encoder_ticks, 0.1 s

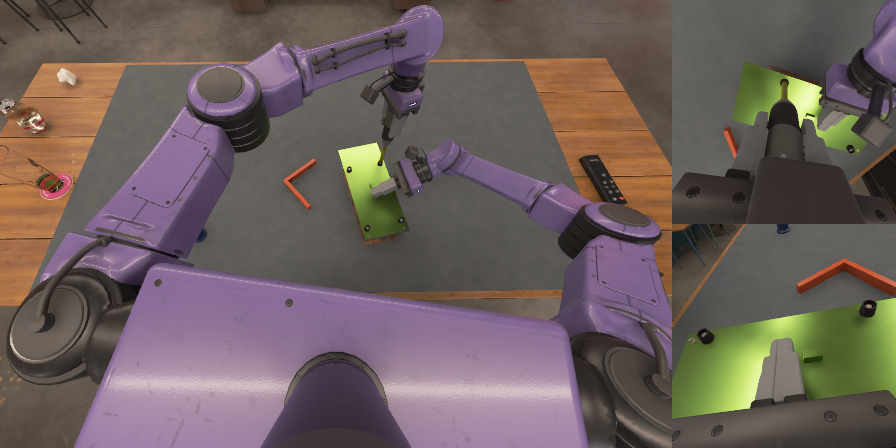R joints 66 39 83 76 125 73 -126, 462 -57 88, -33 81 -48, 92 38 0, 0. L joints 92 -5 85 50 -52 -106 28, 572 -63 234, 0 0 -100, -87 -50 0, 33. Torso joints 788. Base. Camera 103 8 718, 36 5 -93, 14 -99 0
2796,2487,2990,2912,3475,2874,614,0,3098,1993,3018,2617,1461,839,2371,33,788,0,0,2048

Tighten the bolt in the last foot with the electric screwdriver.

2799,2486,2987,2911,3473,2874,618,0,3094,1988,3019,2607,1460,837,2368,23,785,0,0,2048
